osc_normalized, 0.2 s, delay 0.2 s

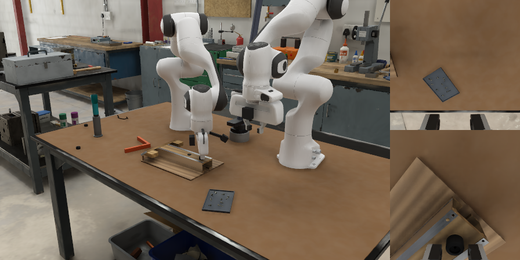R 394 115 72, 0 0 -100, 67 74 0, 29. L 430 399 259, 0 0 -100, 0 100 0, 34. Camera 1456 1135 686, -67 -67 -33, -70 71 -1

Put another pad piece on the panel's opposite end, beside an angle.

[0.004, 0.003, 0.036, 0.000, 0.000, 0.000, 0.27, 0.000, 0.000, 0.000, 0.000, 0.000, 0.000, 0.15]
